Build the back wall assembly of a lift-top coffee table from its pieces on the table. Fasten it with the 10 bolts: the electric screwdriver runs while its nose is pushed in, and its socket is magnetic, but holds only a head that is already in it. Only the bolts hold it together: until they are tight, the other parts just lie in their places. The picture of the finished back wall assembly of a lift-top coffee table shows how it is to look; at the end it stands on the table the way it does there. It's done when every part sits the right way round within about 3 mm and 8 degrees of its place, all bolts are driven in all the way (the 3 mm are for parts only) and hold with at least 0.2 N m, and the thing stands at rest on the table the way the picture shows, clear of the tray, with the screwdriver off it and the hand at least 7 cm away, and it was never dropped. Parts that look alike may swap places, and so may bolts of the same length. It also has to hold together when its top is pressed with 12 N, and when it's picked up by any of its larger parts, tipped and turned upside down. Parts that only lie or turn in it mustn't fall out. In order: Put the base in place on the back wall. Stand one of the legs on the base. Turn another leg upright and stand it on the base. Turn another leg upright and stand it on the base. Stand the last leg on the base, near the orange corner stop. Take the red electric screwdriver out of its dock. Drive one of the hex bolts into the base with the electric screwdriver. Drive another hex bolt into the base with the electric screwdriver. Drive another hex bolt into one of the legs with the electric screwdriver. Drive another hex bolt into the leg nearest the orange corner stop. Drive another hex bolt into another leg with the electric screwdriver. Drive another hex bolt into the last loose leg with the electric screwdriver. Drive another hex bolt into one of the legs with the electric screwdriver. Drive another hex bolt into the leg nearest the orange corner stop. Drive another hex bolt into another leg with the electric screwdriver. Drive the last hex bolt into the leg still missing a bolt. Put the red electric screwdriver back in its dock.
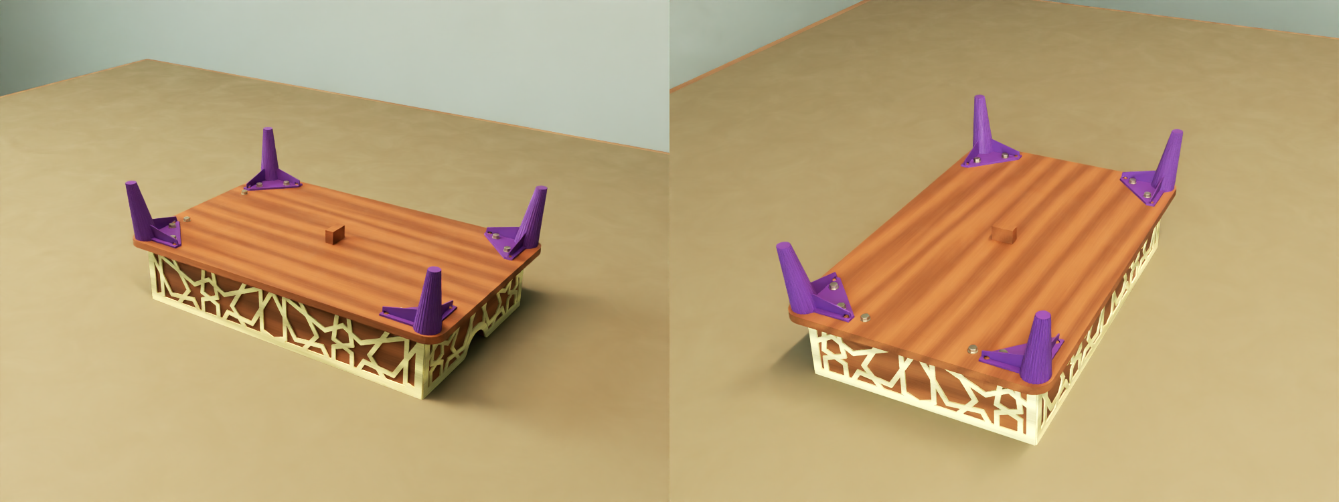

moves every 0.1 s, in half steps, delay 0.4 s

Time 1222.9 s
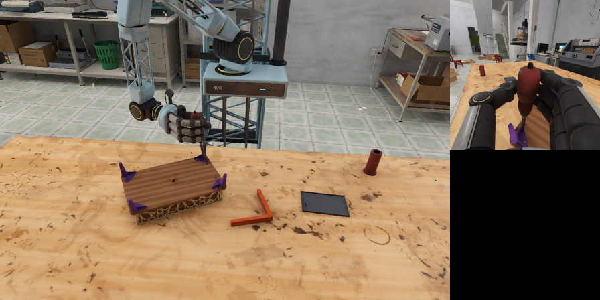C534 R482624474583498444444500417015t500480676i530518678m500518678r470518678e439511506

hold
hold
hold
hold
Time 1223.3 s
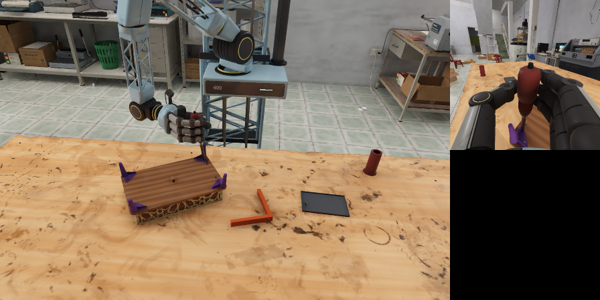C534 R482624474583498444444500417016t500479676i530518678m500518678r470518678e439511506

hold
hold
hold
hold
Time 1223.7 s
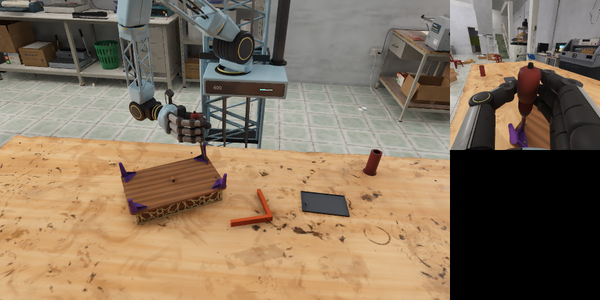C534 R482624474583498444444500417016t500479676i530518678m500518678r470518678e439511506

hold
hold
hold
hold
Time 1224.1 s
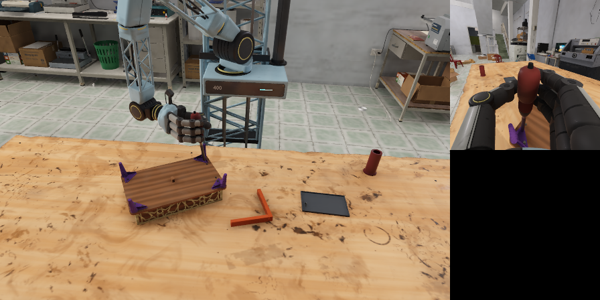C534 R482624474583498444444500417016t500479676i530518678m500518678r470518678e439511506

hold
hold
hold
hold
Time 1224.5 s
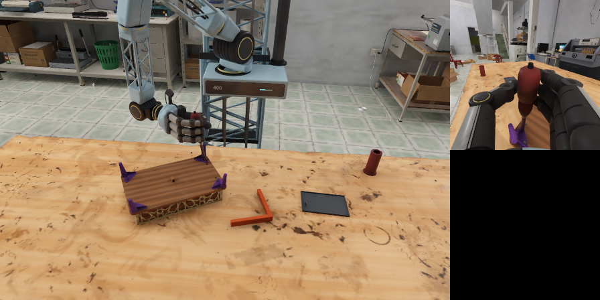C534 R482624474583498444444500417016t500479676i530518678m500518678r470518678e439511506

hold
hold
hold
hold
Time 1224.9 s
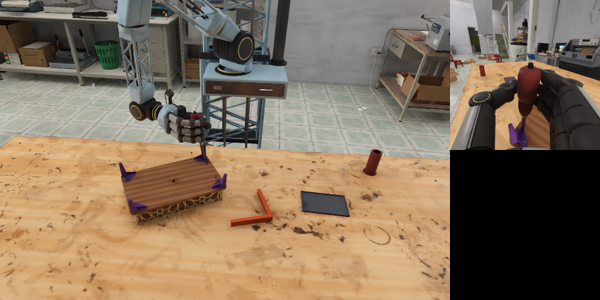C534 R482624474583498444444500417016t500479676i530518678m500518678r470518678e439511506

hold
hold
hold
hold
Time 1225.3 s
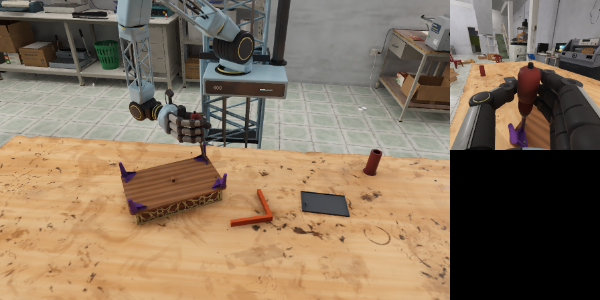C534 R482624474583498444444500417016t500479676i530518678m500518678r470518678e439511506

hold
hold
hold
hold
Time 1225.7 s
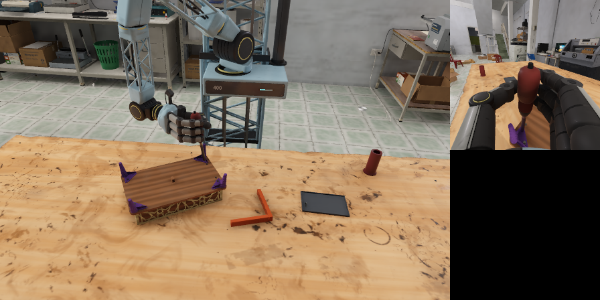C534 R482624474583498444444500417016t500479676i530518678m500518678r470518678e439511506

hold
hold
hold
hold
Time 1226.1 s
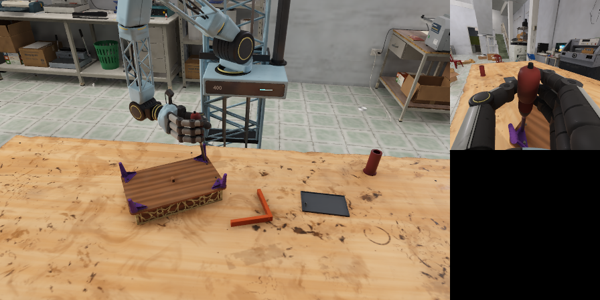C534 R482624474583498444444500417016t500479676i530518678m500518678r470518678e439511506

hold
hold
hold
hold
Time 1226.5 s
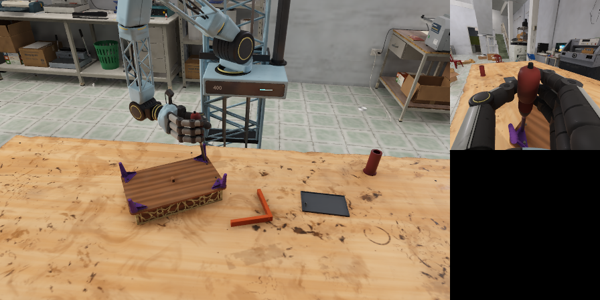C534 R482624474583498444444500417016t500479676i530518678m500518678r470518678e439511506

hold
hold
hold
hold
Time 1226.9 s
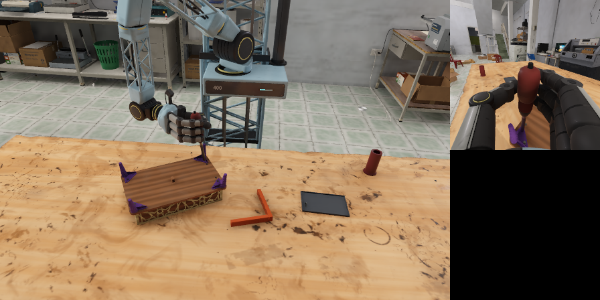C534 R482624474583498444444500417016t500479676i530518678m500518678r470518678e439511506

hold
hold
hold
hold
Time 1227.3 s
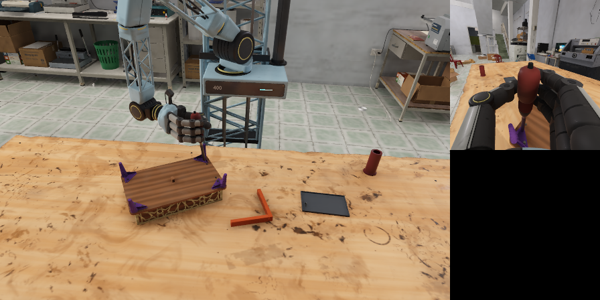C534 R482624474583498444444500417016t500479676i530518678m500518678r470518678e439511506

hold
hold
hold
hold
